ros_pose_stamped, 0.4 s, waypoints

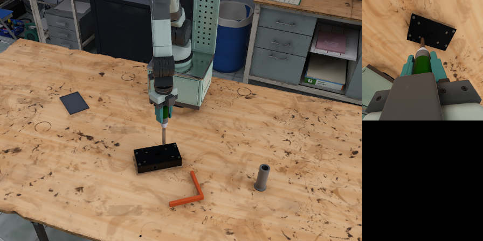R 375 53 227, 1 1 -100, 87 -49 1, 34. Camera 1398 423 1161, -72 -21 -66, -30 95 3
pose: {position: {x: 0.3752, y: 0.0534, z: 0.2267}, orientation: {x: -0.863, y: -0.506, z: -0.009, w: 0.002}}
gripper: {position: 0.0336}

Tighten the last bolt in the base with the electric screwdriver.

pose: {position: {x: 0.3487, y: 0.0985, z: 0.2173}, orientation: {x: -0.863, y: -0.506, z: -0.008, w: 0.003}}
gripper: {position: 0.0236}
